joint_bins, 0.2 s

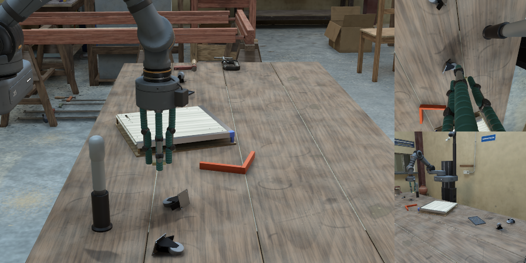R joints 51 -55 40 113 -7 31 49, 506 -99 125, -1 1 -100, -82 -57 0, 38. Torso joints 799. Base. Camera 586 -1400 649, 1 94 -33, 100 -1 -1

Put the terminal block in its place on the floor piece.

120 116 124 137 129 122 125 59 128 128 128 128
